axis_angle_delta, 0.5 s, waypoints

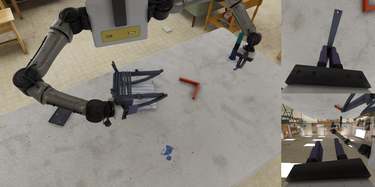R 506 -39 279, -19 90 -38, -95 -27 -16, 36. L 270 681 132, 23 -33 -92, -84 -54 -1, 11. Base. Camera 1078 -132 1064, -62 14 -77, 25 97 -2

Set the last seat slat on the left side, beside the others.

right position: -0.5 5.9 0.7; rotation: 0.76 0.42 -0.49 26.4
left position: 4.5 -10.9 3.8; rotation: -0.85 -0.48 -0.22 15.2; gripper: 0.0
